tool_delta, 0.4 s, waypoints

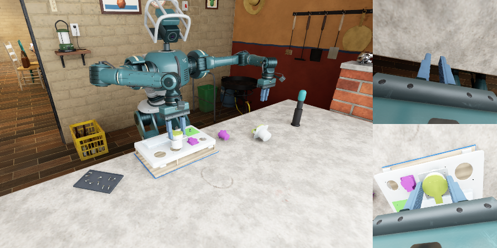R -42 402 754, 8 99 -12, -82 0 -57, 49. L 457 419 1214, -2 100 -2, -82 -3 -57, 18. Base. Camera 530, 0 43 90, 100 1 0

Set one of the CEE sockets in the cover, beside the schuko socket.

R496507506500500501490 L500500500 B500500500
